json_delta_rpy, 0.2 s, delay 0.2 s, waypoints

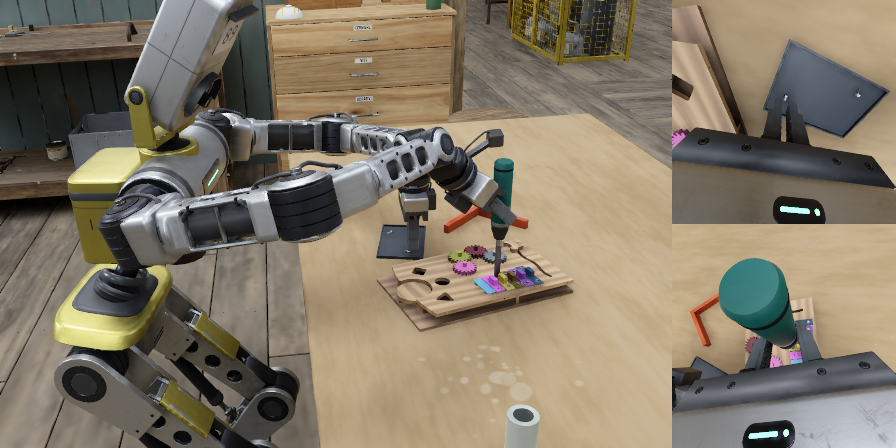R 624 -3 162, 62 35 -70, 50 -87 0, 33. L 472 143 27, 1 -1 -100, -11 99 -1, 8. Base. Camera 447 -1137 691, -9 90 -43, 100 8 -4

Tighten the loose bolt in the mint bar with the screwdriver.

{"right": {"position": {"x": -0.2, "y": 0.0, "z": -0.6}, "rotation": {"roll": 0.3, "pitch": -0.1, "yaw": 0.4}, "grip": 0.01}, "left": {"position": {"x": -0.4, "y": 0.5, "z": -2.1}, "rotation": {"roll": 0.0, "pitch": 0.0, "yaw": 2.0}}}
